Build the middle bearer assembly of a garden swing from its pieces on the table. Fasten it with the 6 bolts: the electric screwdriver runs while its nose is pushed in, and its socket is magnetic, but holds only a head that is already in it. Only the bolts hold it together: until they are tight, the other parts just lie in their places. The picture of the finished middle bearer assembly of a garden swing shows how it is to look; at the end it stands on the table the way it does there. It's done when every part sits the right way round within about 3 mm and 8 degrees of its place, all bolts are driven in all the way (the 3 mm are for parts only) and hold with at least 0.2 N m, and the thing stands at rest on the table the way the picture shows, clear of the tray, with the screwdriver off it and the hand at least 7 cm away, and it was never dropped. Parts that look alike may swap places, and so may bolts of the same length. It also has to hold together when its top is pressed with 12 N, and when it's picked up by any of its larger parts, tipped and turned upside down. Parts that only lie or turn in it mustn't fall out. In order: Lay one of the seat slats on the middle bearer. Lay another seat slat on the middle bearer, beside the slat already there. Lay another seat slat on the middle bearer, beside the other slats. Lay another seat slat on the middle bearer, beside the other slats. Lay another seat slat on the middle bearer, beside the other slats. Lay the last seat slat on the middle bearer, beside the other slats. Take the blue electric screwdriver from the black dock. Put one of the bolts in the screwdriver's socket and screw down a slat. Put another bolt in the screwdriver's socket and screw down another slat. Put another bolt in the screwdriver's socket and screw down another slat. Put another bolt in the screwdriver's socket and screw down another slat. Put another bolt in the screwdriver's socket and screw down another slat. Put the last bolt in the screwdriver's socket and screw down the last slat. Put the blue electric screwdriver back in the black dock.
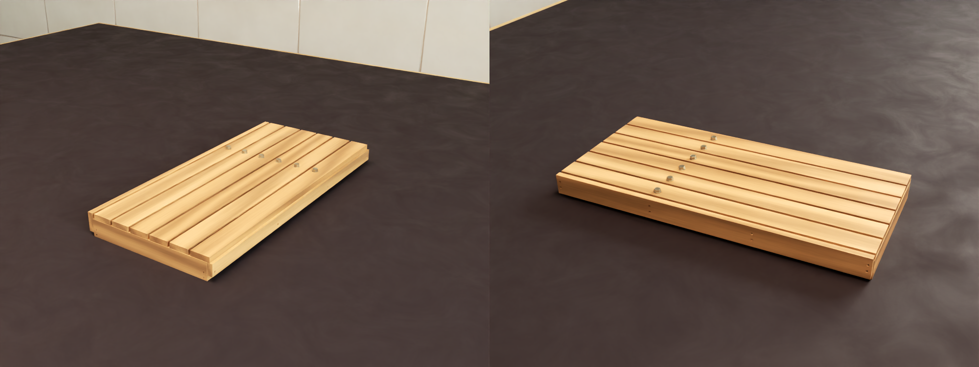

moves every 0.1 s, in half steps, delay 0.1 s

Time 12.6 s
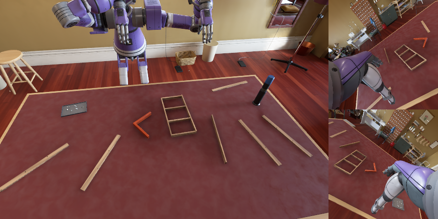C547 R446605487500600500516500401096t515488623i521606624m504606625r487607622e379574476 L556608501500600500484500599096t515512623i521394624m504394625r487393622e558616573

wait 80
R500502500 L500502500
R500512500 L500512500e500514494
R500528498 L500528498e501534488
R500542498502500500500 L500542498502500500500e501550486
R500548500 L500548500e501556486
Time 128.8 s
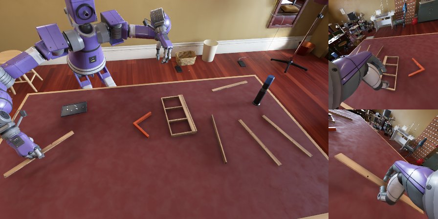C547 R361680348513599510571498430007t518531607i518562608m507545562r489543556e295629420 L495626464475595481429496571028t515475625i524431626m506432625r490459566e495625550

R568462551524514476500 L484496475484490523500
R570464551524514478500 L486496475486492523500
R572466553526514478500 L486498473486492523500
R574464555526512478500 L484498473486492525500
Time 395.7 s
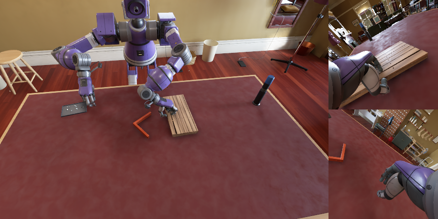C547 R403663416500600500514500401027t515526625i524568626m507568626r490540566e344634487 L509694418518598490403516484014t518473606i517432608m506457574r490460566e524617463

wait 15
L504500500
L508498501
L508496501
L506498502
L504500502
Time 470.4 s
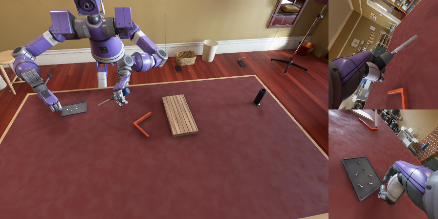C547 R342689424499600500577501437001t518535606i519559608m506543574r490540566e277641495 L447662415531584455544530585000t518436615i521427625m504455621r488437620e492650510

R506508498500468500500
R504508500500468500500
R504506500500470500500
R504504500500474500500
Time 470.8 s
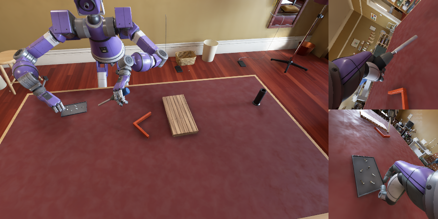C547 R343690423499600500591501458001t518535606i519559608m506543574r490540566e280643492 L447662415531584455544530585000t518436615i521427625m504455621r488437620e492650510

R502502500500482500500
R502502500
hold
R500500500500500500500
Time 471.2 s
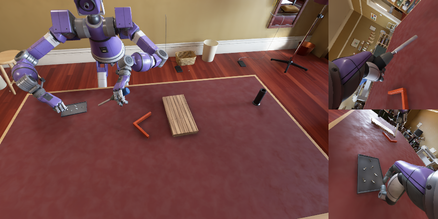C547 R344691423499600500595501470001t518535606i519559608m506543574r490540566e282644490 L447662415531584455544530585000t518436615i521427625m504455621r488437620e492650510

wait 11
Li500506499
hold
hold
Li500505500
hold
hold
hold
hold
hold
hold
hold
R500500502
R507506510500498500500
R513512517500496500500
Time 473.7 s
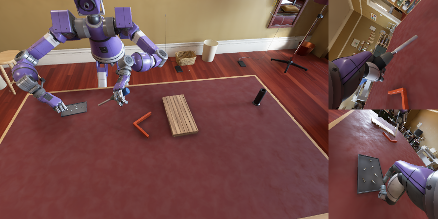C547 R344691423499600500596501470001t518535606i519559608m506543574r490540566e282644490 L447662415531584455544530585000t518436615i521427625m504455621r488437620e492650510

R518518521500494500500
R515520519500494500500
R509522513 Lm501505497
R503524508500498500500e498502502
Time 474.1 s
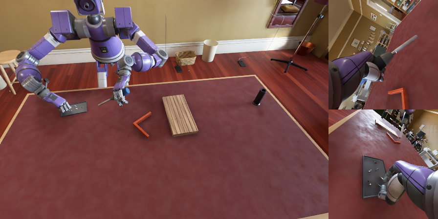C547 R348695427499600499597501474001t518535606i519559608m506543574r490540566e282646491 L447662415531584455544530585000t518436615i521427625m505455621r488437620e492650510

R500520502
R498514500 Lm499506497
R498512502
R498514502 Lm500504498
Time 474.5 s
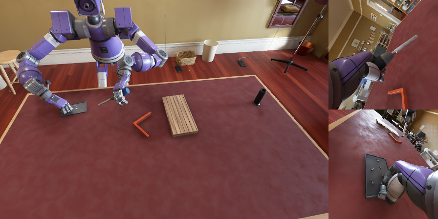C547 R348698428500600499597500475001t518535606i519559608m506543574r490540566e282647492 L447662415531584454544530585000t519436615i521427625m504457620r488437620e492650510

Rt500502500i500499500 Lm501499501
Ri500499500 Lm500500501
Rt500505498i500497499m500500498r500500497 Lm500504498
Rt501505497i501495498m500500497
